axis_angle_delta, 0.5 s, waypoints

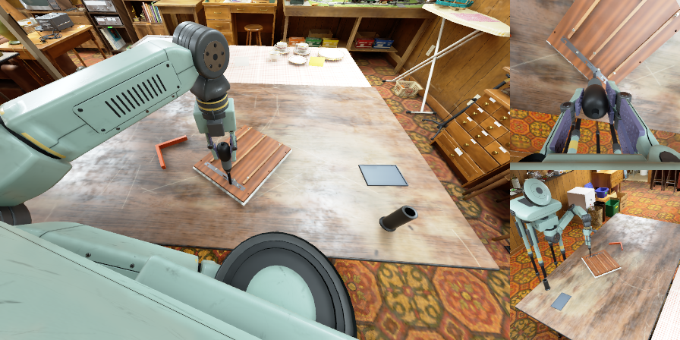R 505 209 943, 0 -1 -100, 43 -90 1, 36. Base. Head 19 53. Camera 225 24 1296, 57 19 -80, 32 -95 0

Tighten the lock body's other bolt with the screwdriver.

position: 0.0 0.0 1.1; rotation: 0.99 -0.06 -0.10 0.1; gripper: 0.0
